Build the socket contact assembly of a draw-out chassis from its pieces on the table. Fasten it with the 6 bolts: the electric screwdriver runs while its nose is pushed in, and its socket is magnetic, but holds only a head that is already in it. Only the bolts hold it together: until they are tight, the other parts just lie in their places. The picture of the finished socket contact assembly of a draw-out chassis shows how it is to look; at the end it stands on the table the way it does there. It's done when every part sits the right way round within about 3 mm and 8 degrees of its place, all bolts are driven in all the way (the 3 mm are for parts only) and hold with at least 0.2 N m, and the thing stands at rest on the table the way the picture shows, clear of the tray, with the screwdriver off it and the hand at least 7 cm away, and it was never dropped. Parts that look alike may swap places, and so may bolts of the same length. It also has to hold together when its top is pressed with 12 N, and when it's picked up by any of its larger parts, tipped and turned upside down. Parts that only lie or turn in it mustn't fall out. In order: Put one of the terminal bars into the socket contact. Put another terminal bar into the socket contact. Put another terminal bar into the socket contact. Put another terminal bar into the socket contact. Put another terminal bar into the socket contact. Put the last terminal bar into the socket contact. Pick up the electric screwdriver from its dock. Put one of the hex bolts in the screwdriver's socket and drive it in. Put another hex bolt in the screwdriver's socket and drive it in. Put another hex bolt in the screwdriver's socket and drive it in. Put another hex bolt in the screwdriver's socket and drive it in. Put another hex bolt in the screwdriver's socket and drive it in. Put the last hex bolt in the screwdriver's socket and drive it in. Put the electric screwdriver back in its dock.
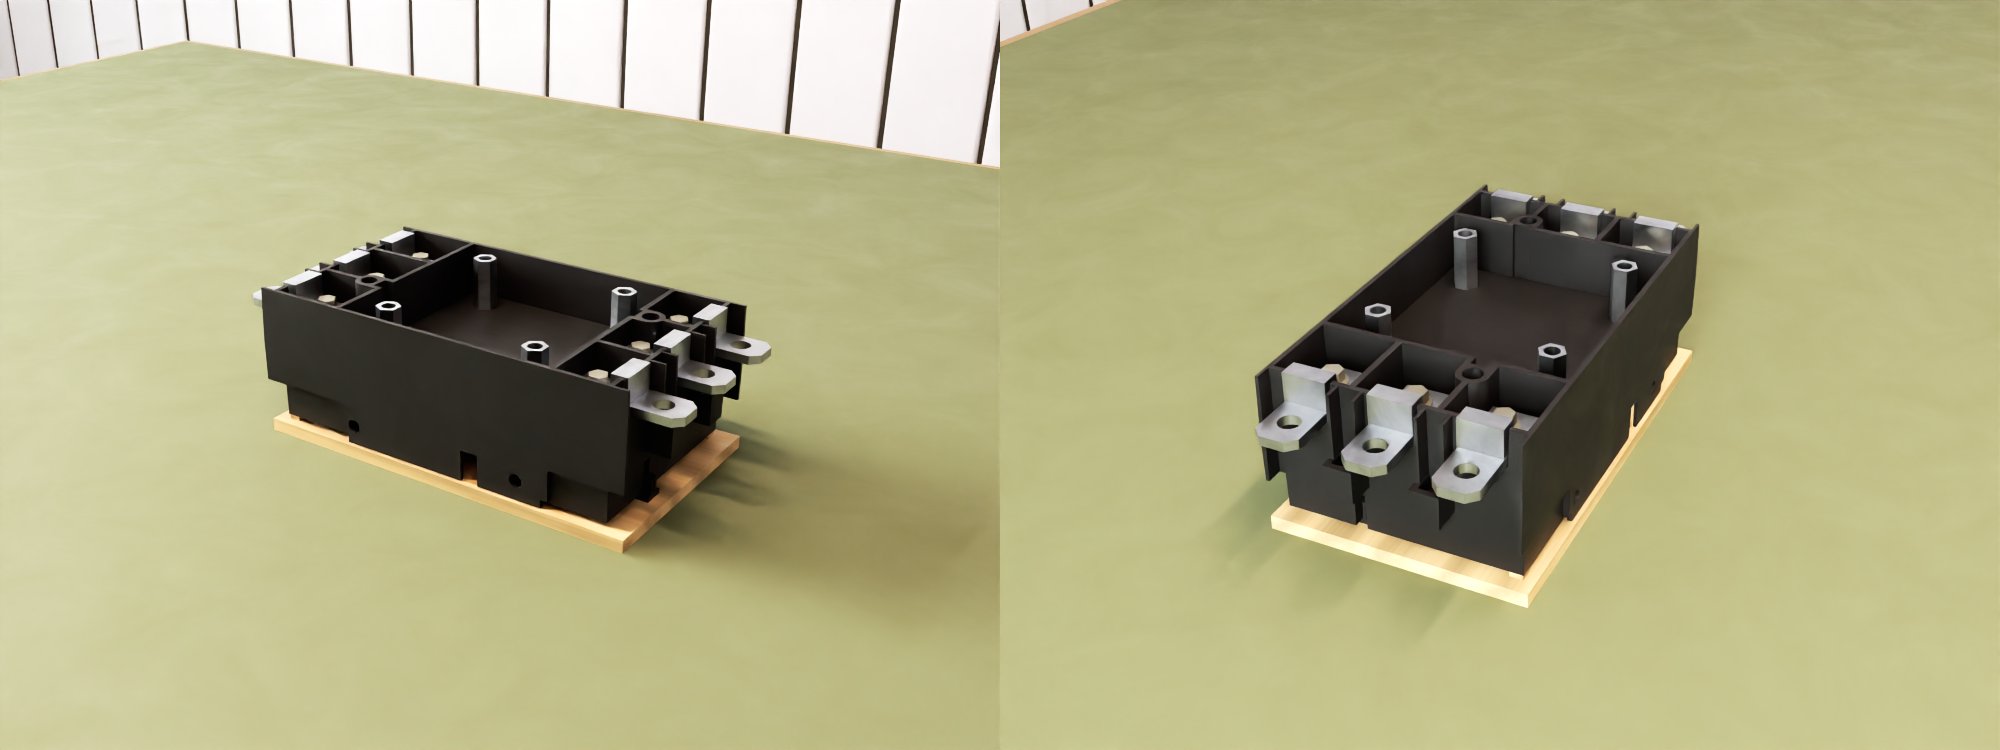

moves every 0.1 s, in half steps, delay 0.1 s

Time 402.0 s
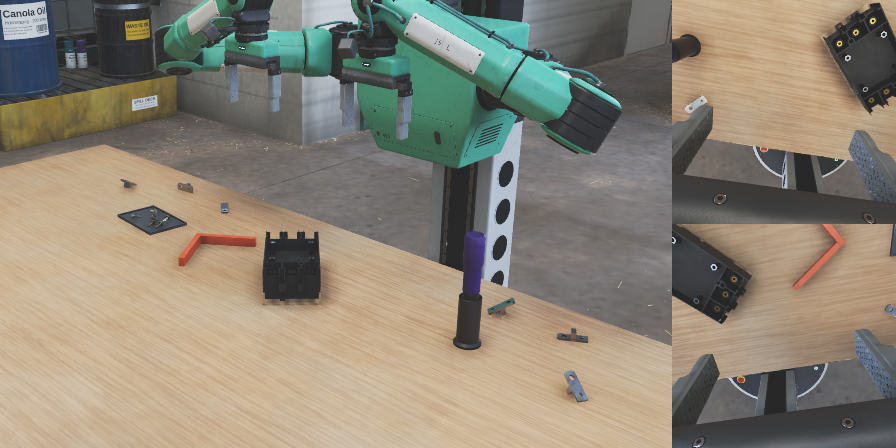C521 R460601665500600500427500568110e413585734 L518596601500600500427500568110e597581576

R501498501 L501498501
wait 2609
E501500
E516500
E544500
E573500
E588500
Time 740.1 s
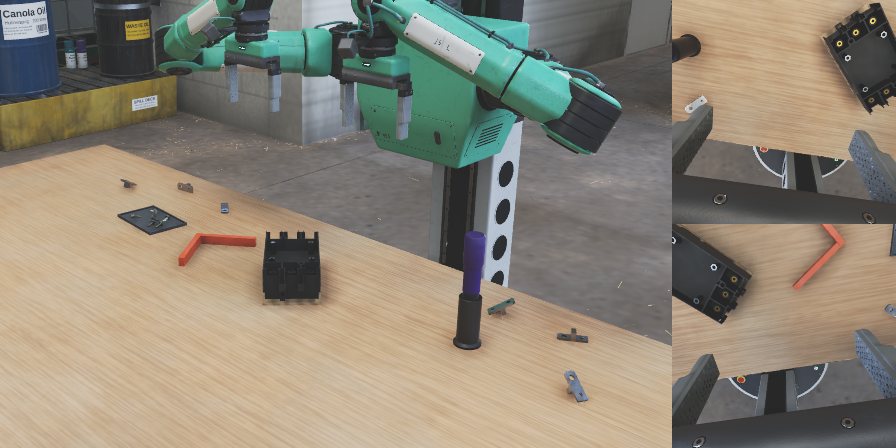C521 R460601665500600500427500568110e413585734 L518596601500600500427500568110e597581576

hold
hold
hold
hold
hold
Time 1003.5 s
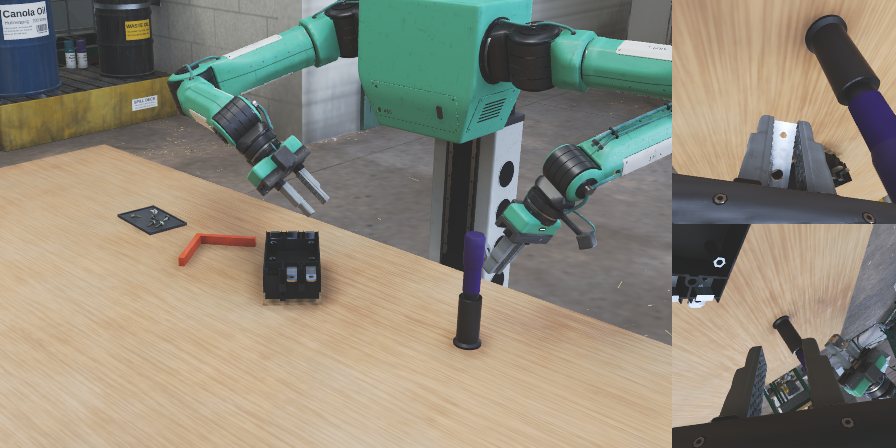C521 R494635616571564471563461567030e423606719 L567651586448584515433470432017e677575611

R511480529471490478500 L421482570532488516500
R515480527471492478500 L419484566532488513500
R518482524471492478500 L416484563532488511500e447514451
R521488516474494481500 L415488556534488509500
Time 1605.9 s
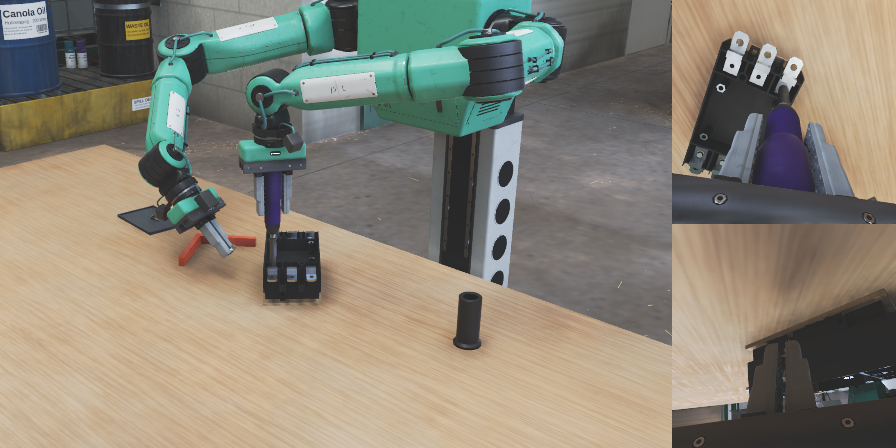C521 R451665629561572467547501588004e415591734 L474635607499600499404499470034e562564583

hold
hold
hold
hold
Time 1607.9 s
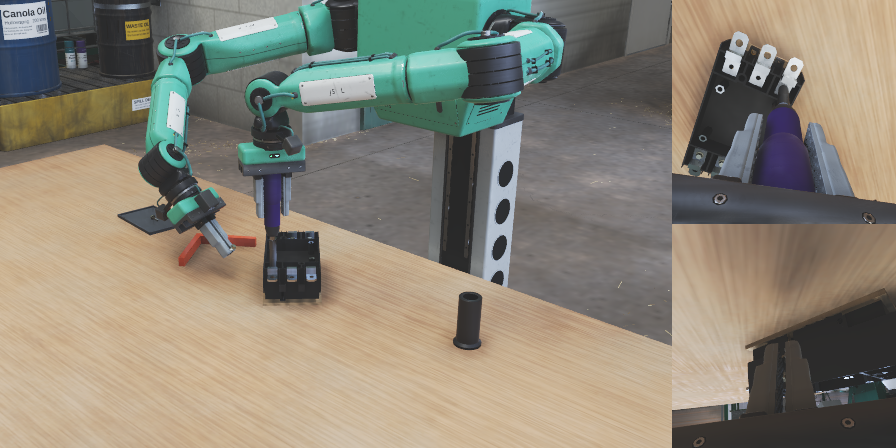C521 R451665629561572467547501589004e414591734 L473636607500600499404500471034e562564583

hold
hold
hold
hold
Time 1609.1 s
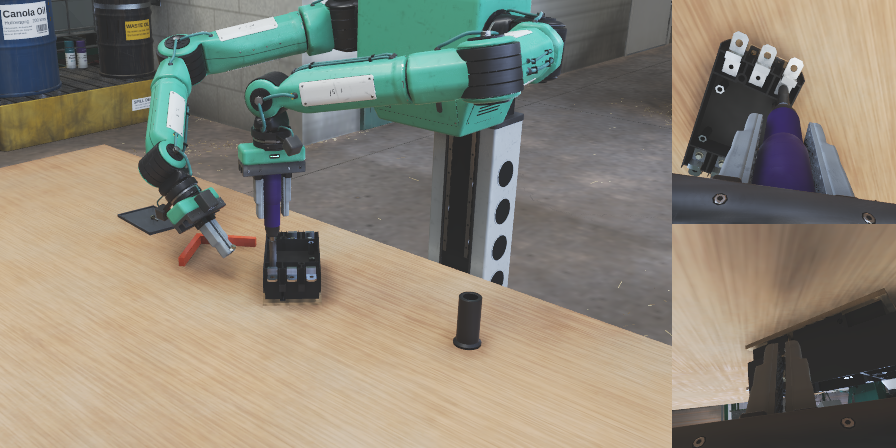C521 R451665629561572467547501588004e414591734 L473637607500600500404500471034e562564583

hold
hold
hold
hold
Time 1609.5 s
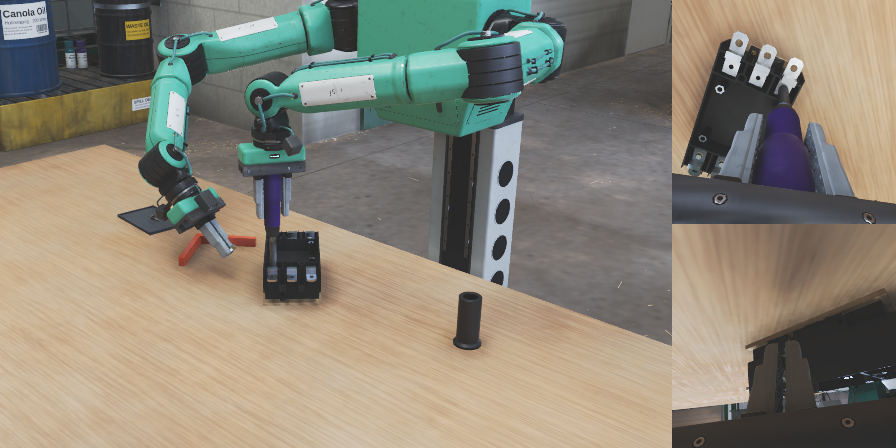C521 R451665629561572467547501588004e414591734 L473637607500600500404500471034e562564583

hold
hold
hold
hold
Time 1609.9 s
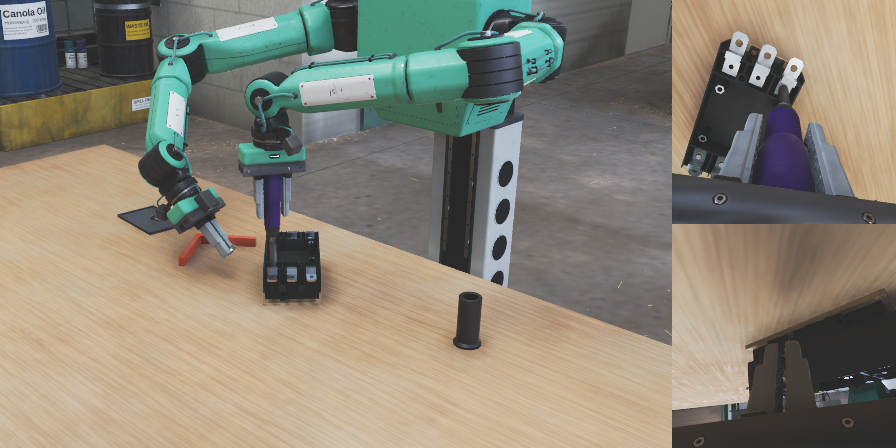C521 R451665629561572467547501588004e414591734 L473637607500600500404500471034e562564583

hold
hold
hold
hold
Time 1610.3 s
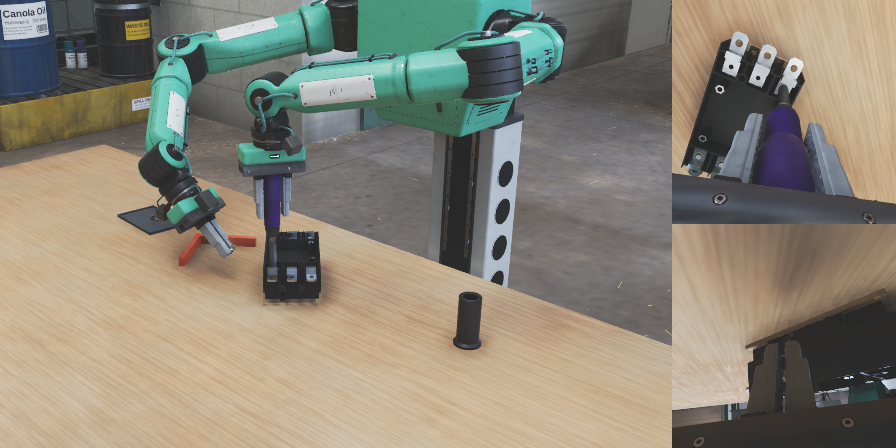C521 R451665629561572467547501589004e414591734 L473637607500600500404500471034e562564583

hold
hold
hold
hold
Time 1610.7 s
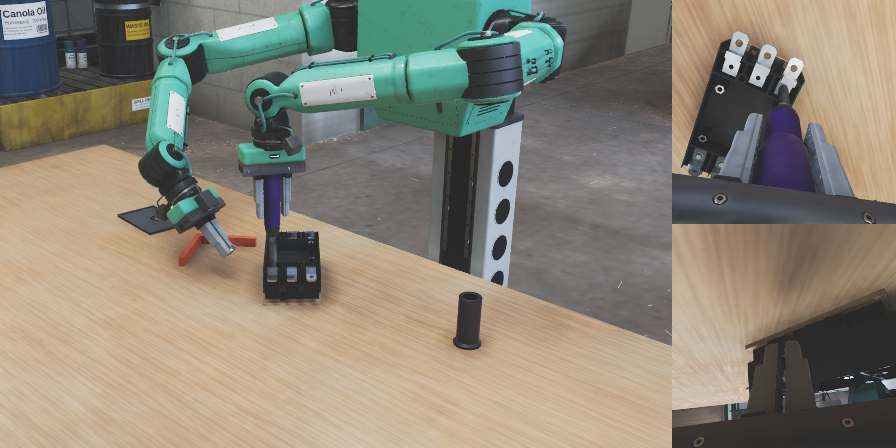C521 R451665629561572467547501589004e414591734 L473637607500600500404500471034e562564583

hold
hold
hold
hold
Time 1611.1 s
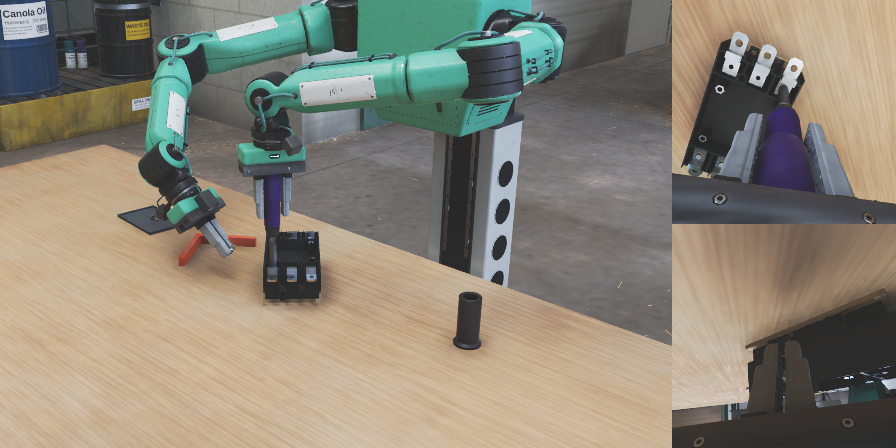C521 R451665629561572467547501589004e414591734 L473637607500600500404500471034e562564583

hold
hold
hold
hold
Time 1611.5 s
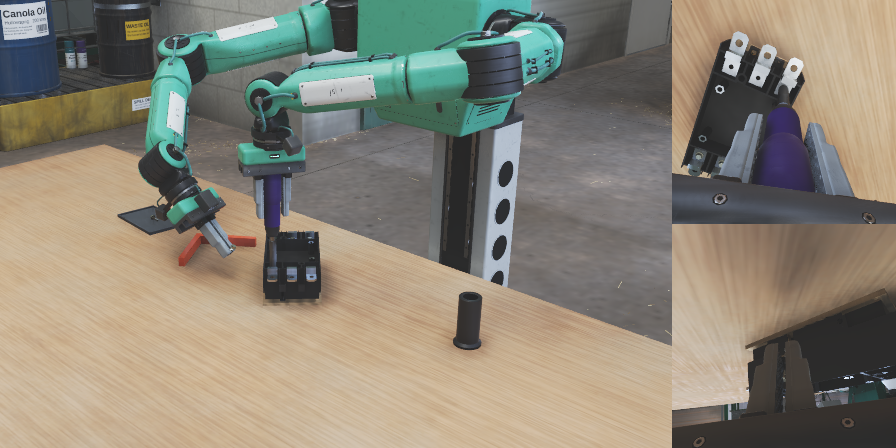C521 R451665629561572467547501589004e414591734 L473637607500600500404500471034e562564583

hold
hold
hold
hold
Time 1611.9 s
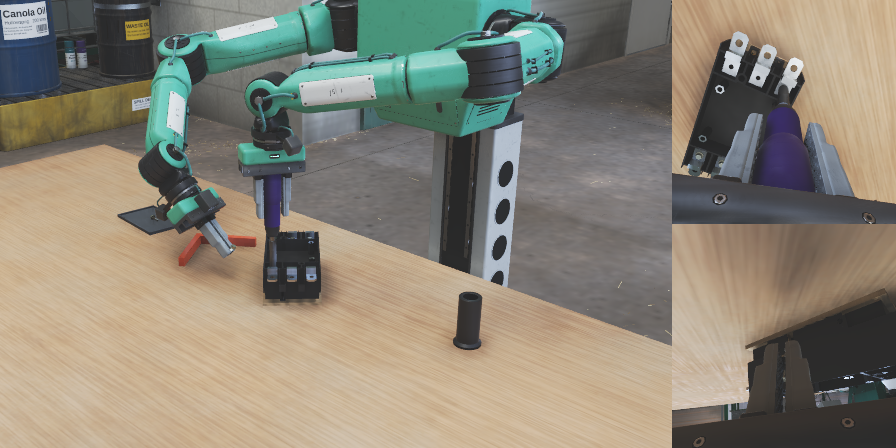C521 R451665629561572467547501589004e414591734 L473637607500600500404500471034e562564583

hold
hold
hold
hold
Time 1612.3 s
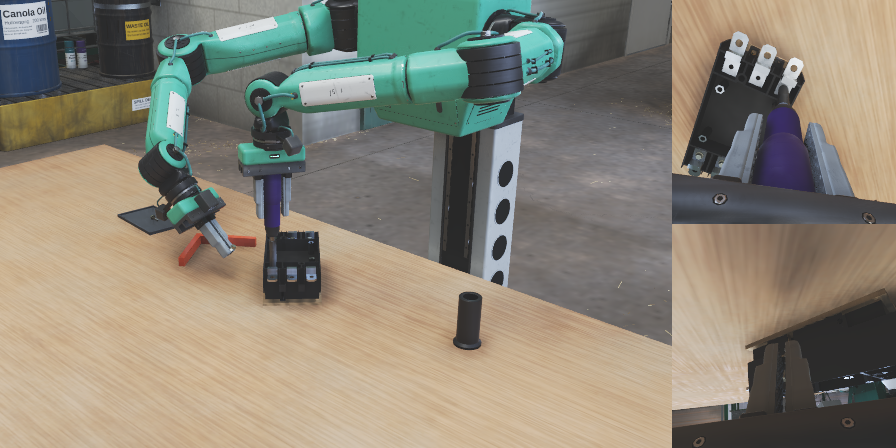C521 R451665629561572467547501588004e414591734 L473637607500600500404500471034e562564583

hold
hold
hold
hold
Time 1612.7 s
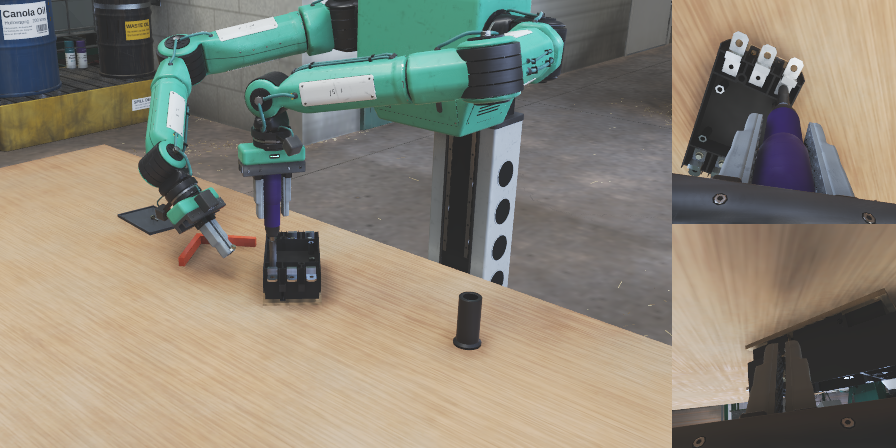C521 R451665629561572467547501589004e414591734 L473637607500600500404500471034e562564583

hold
hold
hold
hold
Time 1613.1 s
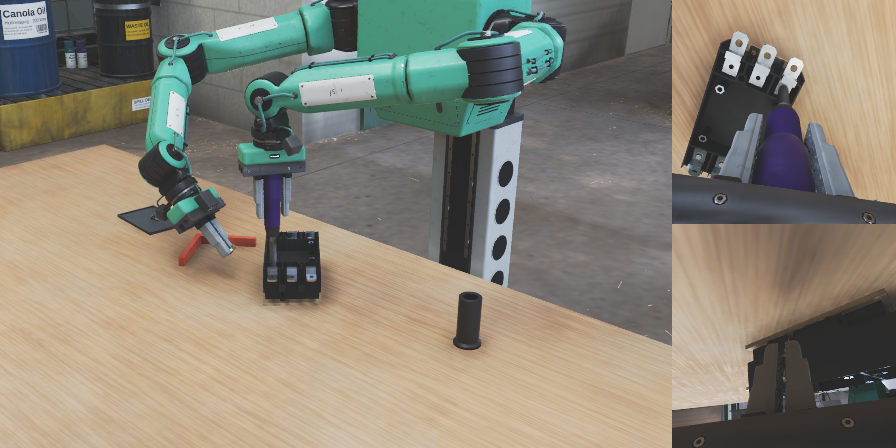C521 R451665629561572467547501588004e414591734 L473637607500600500404500471034e562564583

hold
hold
hold
hold
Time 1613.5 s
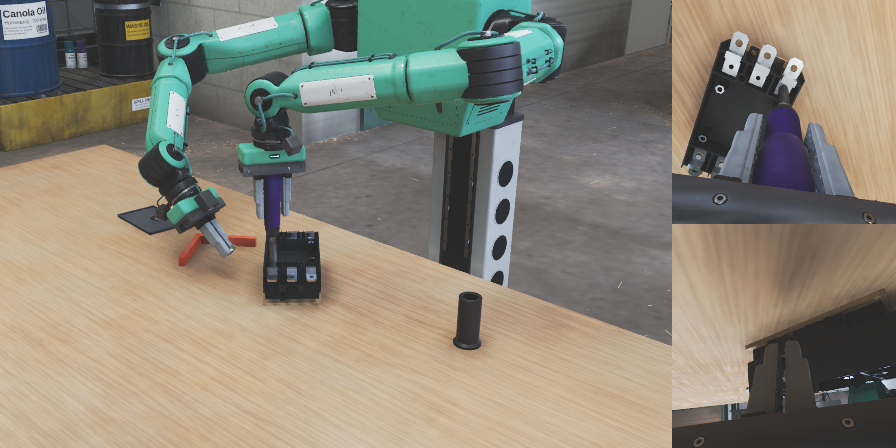C521 R451665629561572467547501589004e414591734 L473637607500600500404500471034e562564583

hold
hold
hold
hold
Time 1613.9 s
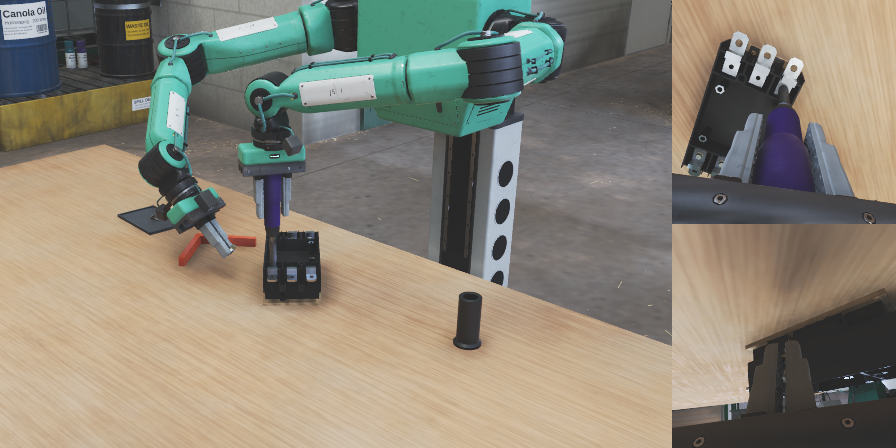C521 R451665629561572467547501588004e414591734 L473637607500600500404500471034e562564583

hold
hold
hold
hold
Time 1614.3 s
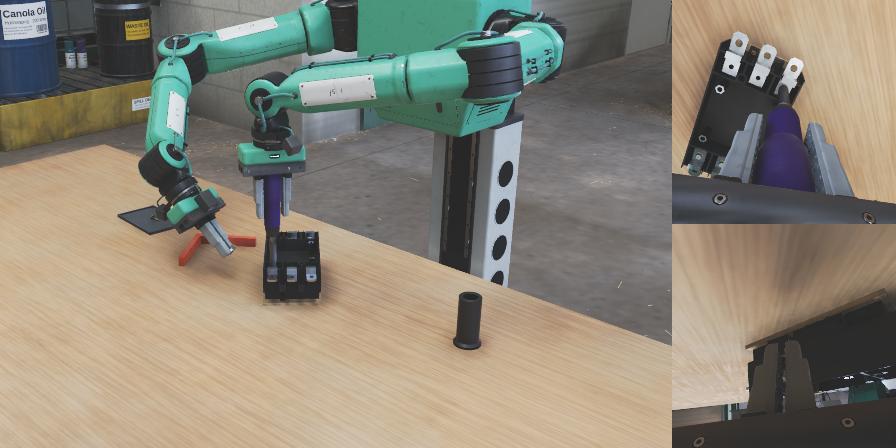C521 R451665629561572467547501589004e414591734 L473637607500600500404500471034e562564583

hold
hold
hold
hold
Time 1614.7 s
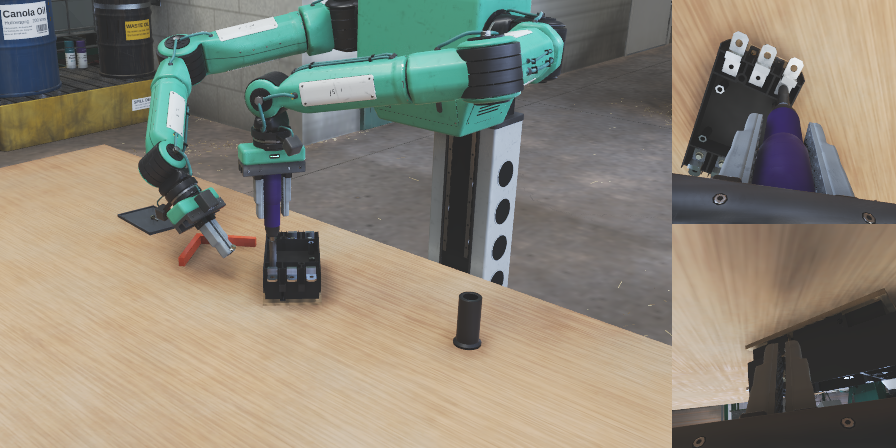C521 R451665629561572467547501589004e414591734 L473637607500600500404500471034e562564583

L503506500
L503500500
L503492500
L503484500
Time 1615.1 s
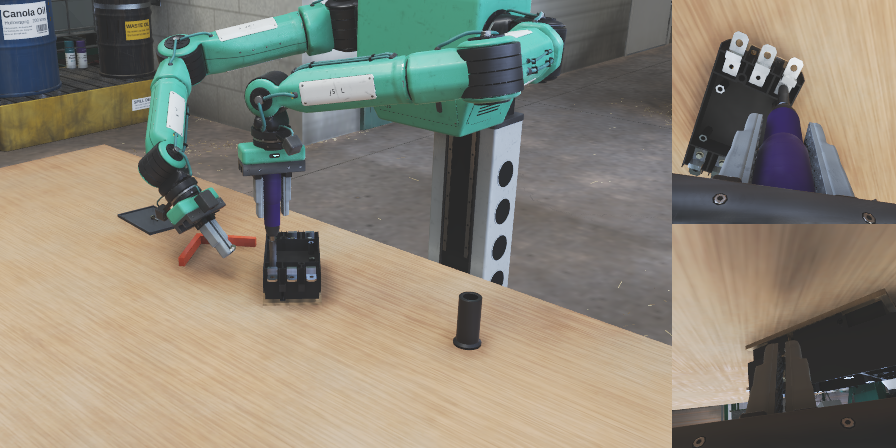C521 R451665629561572467547501589004e414591734 L473636607500600500404500471034e562564583

L503474500
L504458502500498503500e506480500
Re502496490 L506454506505496511500
L505462511511494523500
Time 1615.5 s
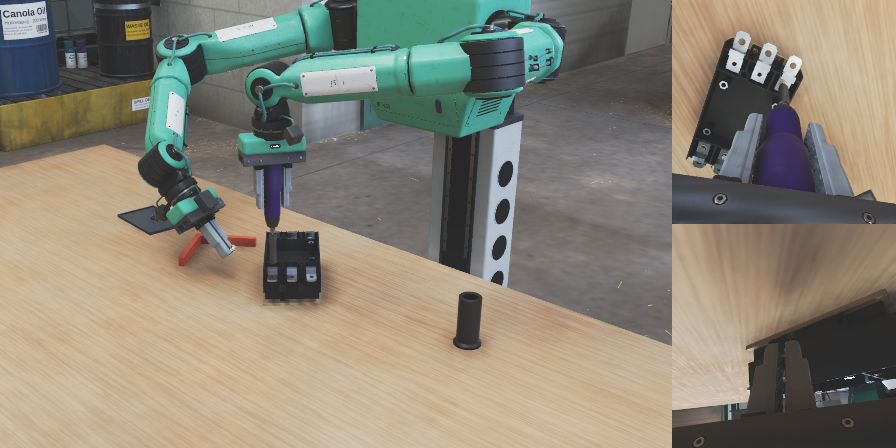C521 R451665629561572467547501589004e414591734 L474631607498600500405498470034e563562583

L502476517516492529500
L501488524518492530500
L497498528518492530500
L494504531519490532500
